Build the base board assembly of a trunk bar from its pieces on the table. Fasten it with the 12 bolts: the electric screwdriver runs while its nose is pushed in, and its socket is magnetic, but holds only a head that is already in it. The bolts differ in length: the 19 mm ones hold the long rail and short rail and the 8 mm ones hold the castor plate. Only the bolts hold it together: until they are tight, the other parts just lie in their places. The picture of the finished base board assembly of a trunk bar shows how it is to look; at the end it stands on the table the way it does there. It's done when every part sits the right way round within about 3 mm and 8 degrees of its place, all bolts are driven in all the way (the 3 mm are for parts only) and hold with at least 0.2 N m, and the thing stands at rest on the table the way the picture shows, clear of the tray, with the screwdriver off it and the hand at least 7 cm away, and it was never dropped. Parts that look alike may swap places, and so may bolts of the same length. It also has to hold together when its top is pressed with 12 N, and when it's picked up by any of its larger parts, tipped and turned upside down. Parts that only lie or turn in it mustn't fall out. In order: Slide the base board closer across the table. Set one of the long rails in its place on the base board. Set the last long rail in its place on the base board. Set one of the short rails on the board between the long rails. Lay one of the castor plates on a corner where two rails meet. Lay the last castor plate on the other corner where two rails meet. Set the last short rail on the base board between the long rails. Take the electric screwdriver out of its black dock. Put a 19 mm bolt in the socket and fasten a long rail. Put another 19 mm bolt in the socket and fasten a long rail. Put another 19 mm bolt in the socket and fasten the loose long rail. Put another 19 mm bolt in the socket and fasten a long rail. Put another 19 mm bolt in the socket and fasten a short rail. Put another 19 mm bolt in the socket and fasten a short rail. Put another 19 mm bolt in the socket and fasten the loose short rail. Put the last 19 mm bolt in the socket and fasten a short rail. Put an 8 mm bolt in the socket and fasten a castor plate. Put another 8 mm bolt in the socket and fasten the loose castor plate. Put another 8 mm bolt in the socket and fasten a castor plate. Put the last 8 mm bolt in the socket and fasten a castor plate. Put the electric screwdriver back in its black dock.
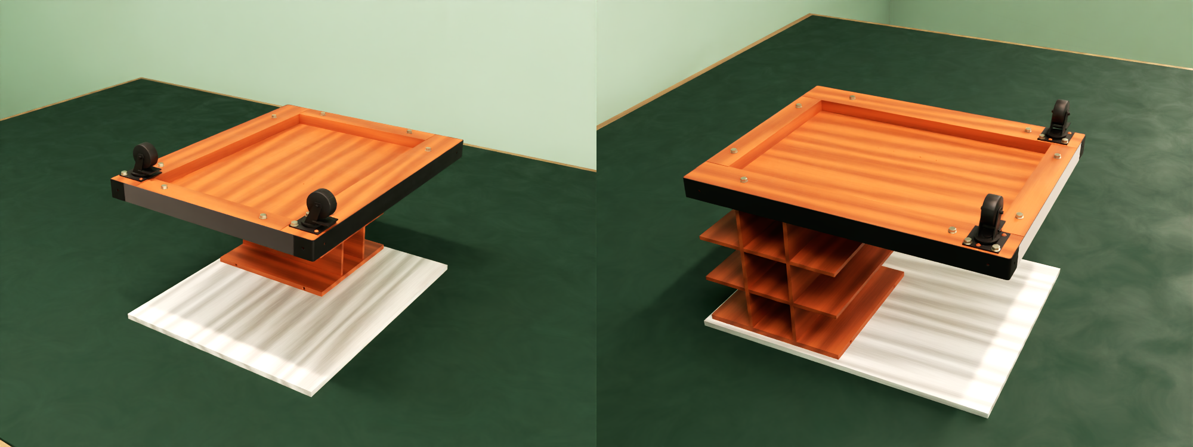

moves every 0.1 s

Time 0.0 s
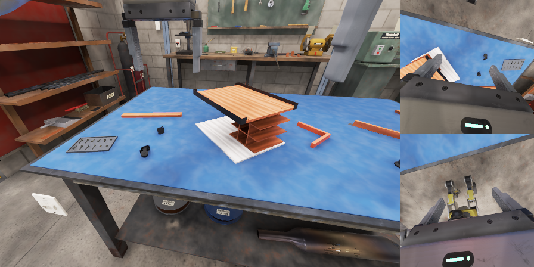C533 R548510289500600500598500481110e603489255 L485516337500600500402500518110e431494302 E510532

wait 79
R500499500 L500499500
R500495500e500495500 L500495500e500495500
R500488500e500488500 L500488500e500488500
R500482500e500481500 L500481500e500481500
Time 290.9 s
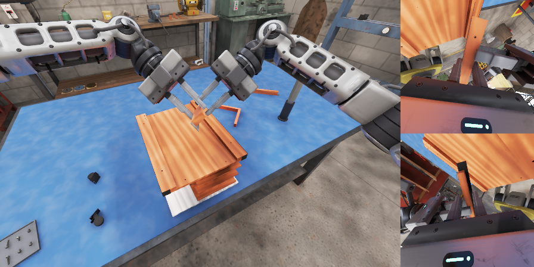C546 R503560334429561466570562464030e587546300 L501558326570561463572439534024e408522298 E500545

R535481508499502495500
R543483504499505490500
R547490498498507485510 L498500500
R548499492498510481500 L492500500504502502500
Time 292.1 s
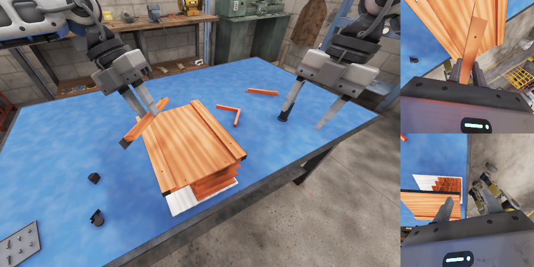C546 R559559322480597491567507426068e617530276 L472561327542588478588454485024e396515288 E500545

R534504489505513485500 L452500505515518514500e489491485
R525503491504509490500 L453501504514519515500
R516500494503506494500 L455501503512519515500
R507499498501503497500 L459501503510517514500
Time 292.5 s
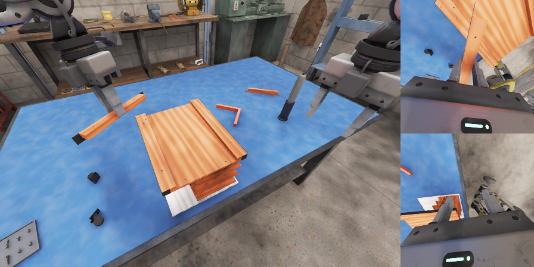C546 R572560317498600499554501416068e621529269 L451561329518598490586480452024e391511281 E500545

R502500500500501498505 L464501502508514512500
L473499501505510509500
R500500500500499500497 L483499499503506506500
R500500500 L492500499
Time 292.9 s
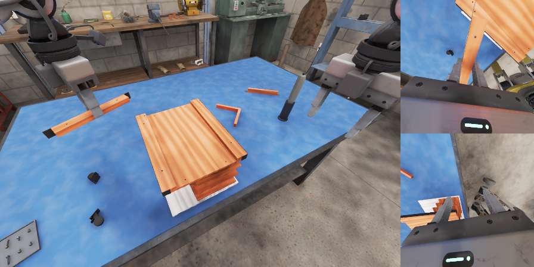C546 R573560317500600500553500415070e621529269 L437561329501600499576499436024e387512277 E500545

L497500499500501501500
L500500500
L501500500500500500500
hold
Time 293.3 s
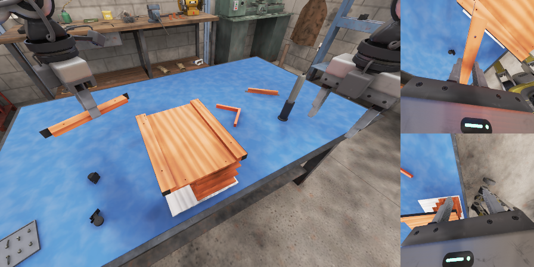C546 R573560317500600500553500415070e621529269 L436561329500600499576500435024e387512277 E500545

hold
hold
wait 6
R501500499500501500500 L501500501 B500500494
R505500496500502500500 L506500504500502500500 B500500481
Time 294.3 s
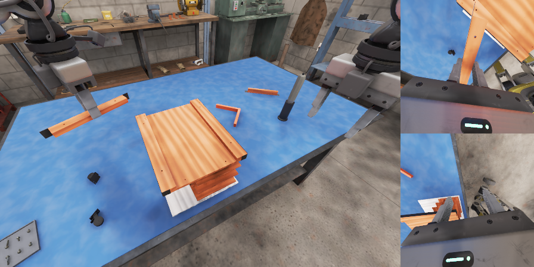C546 R573560317500600500553500415070e622529269 L437561329500600499576500435024e388512278 E500545

R513500490500504500500 L515499508500504500500 B500500465
R520501485500506500500 L523499512500506500500e517492517 B500500450
R522501483500506500500 L526500513500506500500 B500500439
R519500484500505500500 L523500512501505501500 B500500432
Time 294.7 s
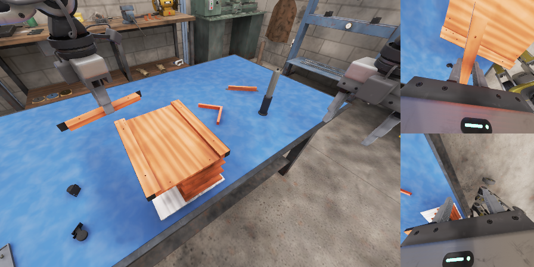C546 R580560312500600500546500411070e625529261 L445561334500600499571499430024e393509283 E500545

R513499488500504500500 L517500508501504500500 B500500431
R507499493500503500500 L509500504500503500500 B500500433
R501500498500501500500 L501500501500501500500 B500500440
R494500504500498500500 L493500497500498500500 B500500452
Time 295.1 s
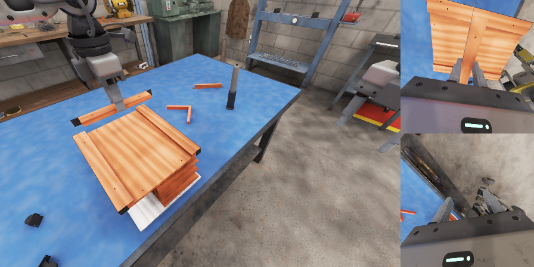C546 R583560308500600500542500409070e627529256 L449561336500600499568500427024e397509287 E500545

R488500511500496500500 L485500493500496500500 B500500467
R482500516500495500500 L477500489500495499500 B500500483
R479500518499494500500e489496525 L474500487500494499500
R480500516500494500500 L476500487500494500500
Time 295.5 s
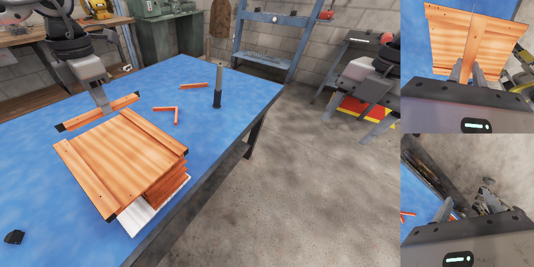C546 R577560314499600500549500413070e624528265 L441560332500600500573499432024e390510280 E500545

R486499511500495500500 L484500491500495500500
R493500505 L492499495
hold
hold
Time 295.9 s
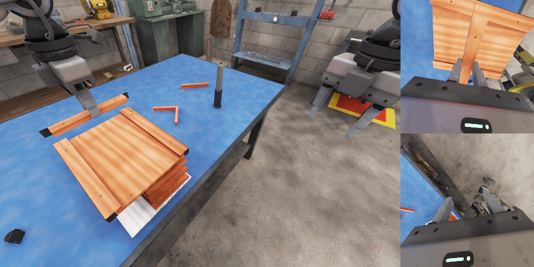C546 R573560317499600499553500415070e622528269 L436560329500600500576499435024e387511277 E500545

R500500500
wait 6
E509500
E532500
E561500
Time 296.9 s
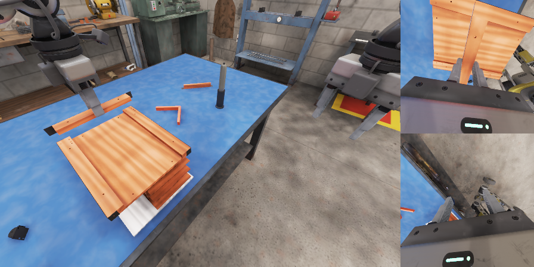C546 R576560314499600500549500413070e623528264 L440560332500600500573499432024e389511281 E502545

E580500
E577500
E553500
hold
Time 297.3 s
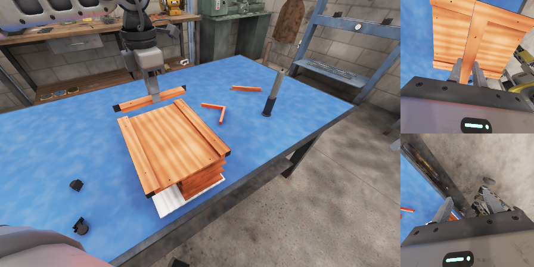C546 R598560287499600500520500402070e627528226 L474560345500600499549499413024e409511313 E520545

hold
hold
hold
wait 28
L499501502
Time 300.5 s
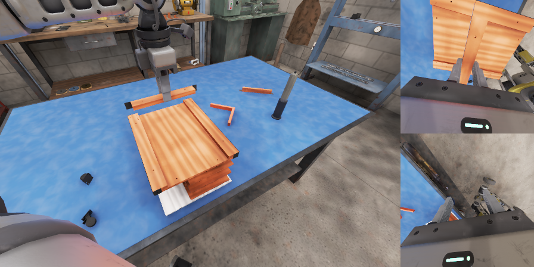C546 R600560284499600500517500401070e627528221 L478560346500600499546499411024e412511316 E522545

L498503509
L496505518
L494509529
L493511537
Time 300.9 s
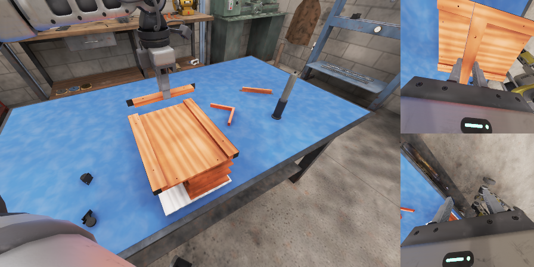C546 R600560284499600500517500401070e627528221 L477562351500600499546499411024e414513317 E522545

L492512541
L493512540
L494511536
L495508529
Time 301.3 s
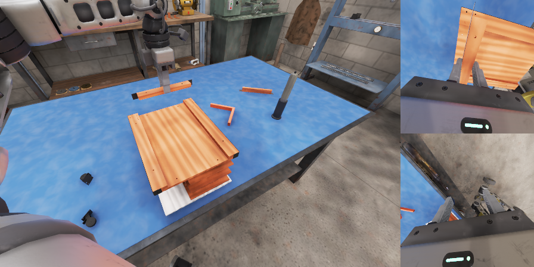C546 R600560284499600500517500401070e627528221 L474567368500600499546499411024e420515321 E522545

L497505520501499500500
L498503512
L499501506
hold
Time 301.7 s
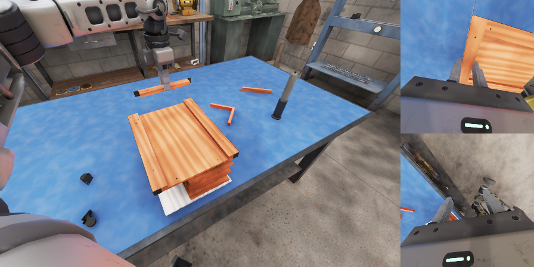C546 R600560284499600500517500401070e627528221 L472569376500600499547499412024e424516323 E522545

hold
hold
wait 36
L498504499
L495512498500500501500
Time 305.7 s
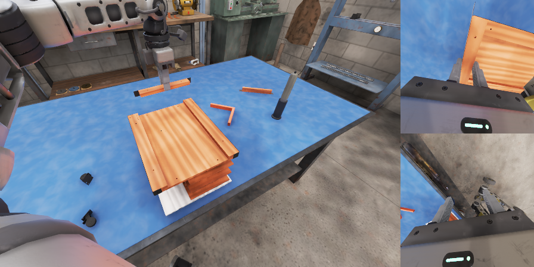C546 R600560284499600500517500401070e627528221 L472570376500600500547500412024e423517323 E522545

L491520496499500503500
L488526494498500503500
L488525494498500503500
L491519495e494503498
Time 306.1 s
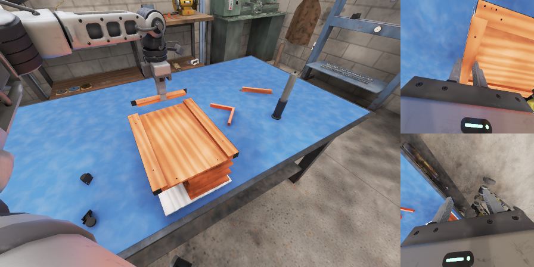C546 R600560284499600500517500401070e627528221 L467579374496600498547500412024e421520322 E522545

L495512497
L498510498
L499510499
L500508500
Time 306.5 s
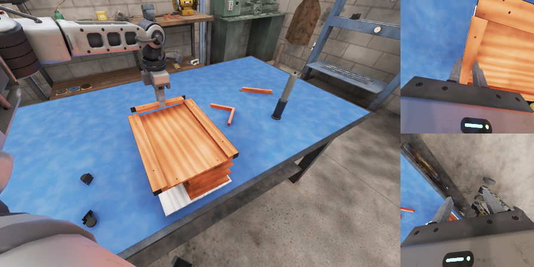C546 R600560284499600500517500401070e627528221 L466584373496600497547500412024e419521322 E522545

L501506501
L502503501
L503501501
L503500501
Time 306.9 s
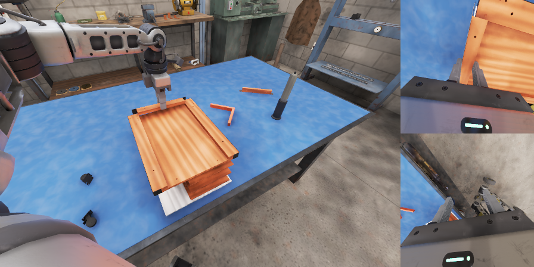C546 R600560284499600500517500401070e627528221 L467586373496600497547500412024e420522322 E522545

L502501501501500499500
L502503501502500497500
L501504501
L501504501501500498500
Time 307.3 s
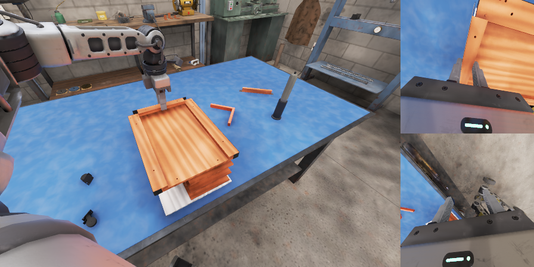C546 R600560284499600500517500401070e627528221 L467587373498600499547500412024e419523322 E522545

L501504500501500498500
L501504500
L501503500
L501502499
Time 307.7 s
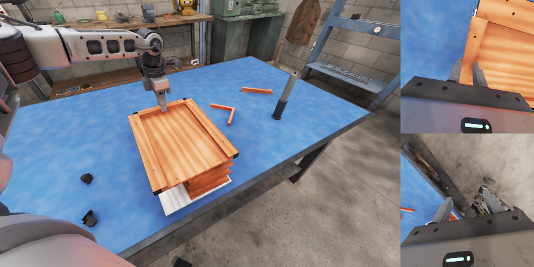C546 R600560284499600500517500401070e627528221 L467589373500600500547500412024e418523321 E522545

L502501497
L503501496
L502500497
L502501499
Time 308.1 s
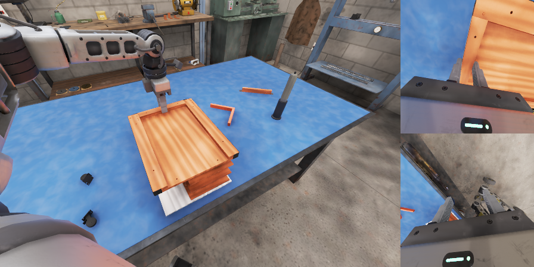C546 R600560284499600500517500401070e627528221 L467589372500600500547500412024e417524321 E522545

hold
hold
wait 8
L502501500500500500515
L502501500500500500510
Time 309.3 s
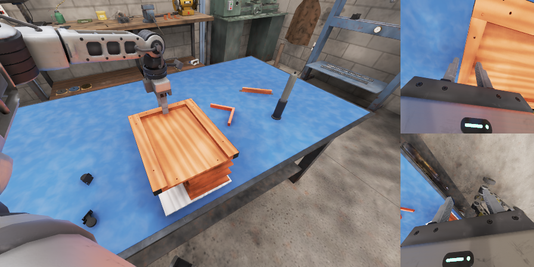C546 R600560284499600500517500401070e627528221 L468589372500600500547500412038e418524321 E522545

hold
L499500500
L499499500
L500493500
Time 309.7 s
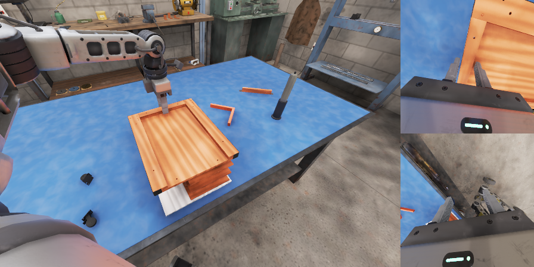C546 R600560284499600500517500401070e627528221 L468589372500600500547500412034e418524321 E522545

L501486500500500500504
L501479500
L500474500500500500511
L500467500
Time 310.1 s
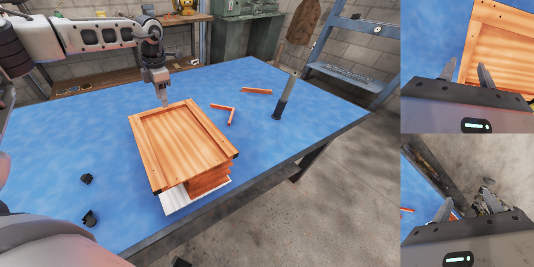C546 R600560284499600500517500401070e627528221 L468580372500600500547500412049e417521321 E522545

L500462500500500500508
L500464500
L499470501499500500503
L499479501
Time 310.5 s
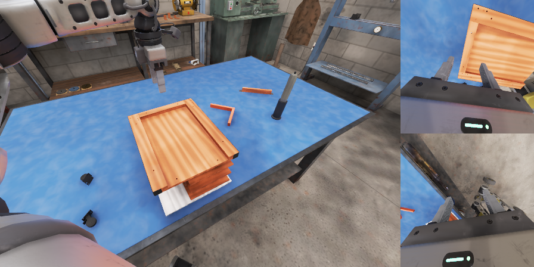C546 R600560284499600500517500401070e627528221 L468565372500600500547500412060e418516320 E522545

L499487500500500500500
L500494500
L500498500
hold
hold
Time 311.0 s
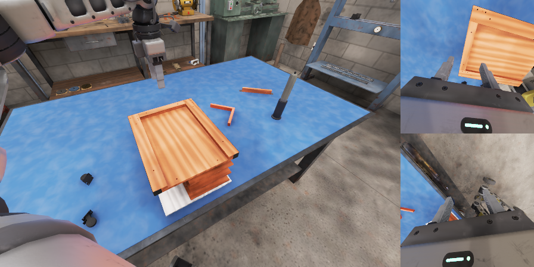C546 R600560284499600500517500401070e627528221 L468563372500600500547500412060e418515320 E522545

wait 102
B500500501
R499500501 L498500499 B500500505
R497500505500499500500 L493500498500499500500 B500500514
R494500510500497500500 L486500497500497500500e490498494 B500500524
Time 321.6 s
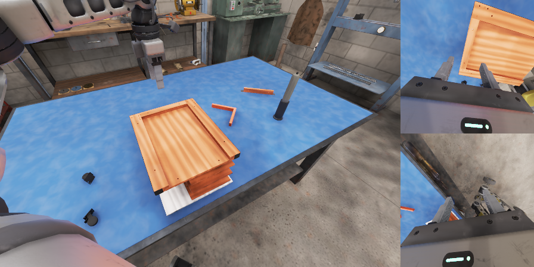C546 R599560285499600500517500402070e627528222 L466563372500600500547500412060e417515320 E522545

R491500513500496500500 L480500497500496500500 B500500533
R490500514500496500500 L479500496500496500500 B500500541
R490500514500496500500 L479500494500496500500 B500500549
R490500513500496500500 L479500494500496500500 B500500557
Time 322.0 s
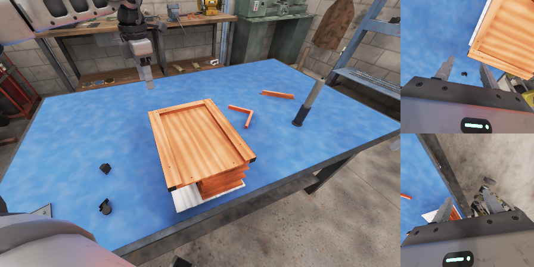C546 R595560291499600500523500403070e625527229 L458563370500600500552500415060e411515316 E522545

R491500512500496500500 L480500495500496500500 B500500564
R491500511500496500500 L482500495500497500500 B500500570
R492500510500497500500 L485500495500497500500 B500500574
R493500509500498500500 L487500495499497500500 B500500578
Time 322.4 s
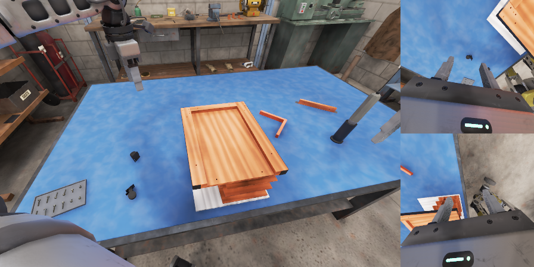C546 R592560295499600499528500404070e624527235 L450563368500600500557500418060e405516312 E522545

R495500507501498500500 L490500496 B500500581
R496500505 L492500497500499500500 B500500583
R497500503500499499500 L494500498500499500500 B500500583
R498500502 L496499499500499500500 B500500582
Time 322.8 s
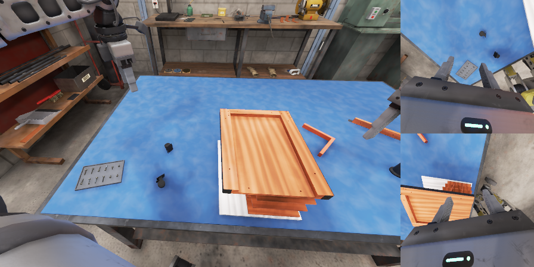C546 R590560298499600500530500405070e622527242 L447563367500600500558500419060e400517307 E522545

L499500500 B500500581
R501500498 L502500500 B500500578
R503500497 L505500501500501500500 B500500574
R504500495500501501500 L508500502500502500500 B500500569
